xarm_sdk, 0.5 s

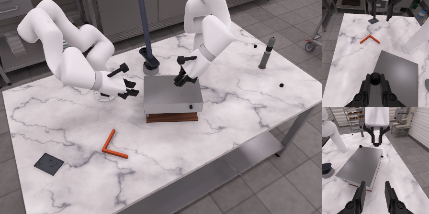R 392 -291 314, 12 83 -55, 98 -17 -5, 40. L 436 -72 301, -15 -66 -74, -99 10 11, 20. Camera 1110 -552 1049, -58 33 -75, 49 87 0
right.set_servo_cartesian([392.0, -290.5, 314.1, -175.0, -56.6, 75.9])
right.set_gripper_position(383)
left.set_servo_cartesian([436.2, -71.5, 301.2, 171.8, -41.8, -90.5])
left.set_gripper_position(193)

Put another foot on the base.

right.set_servo_cartesian([396.7, -305.8, 309.5, -179.5, -38.4, 79.8])
left.set_servo_cartesian([457.2, -23.8, 262.9, 176.2, -23.0, -94.4])
left.set_gripper_position(3)
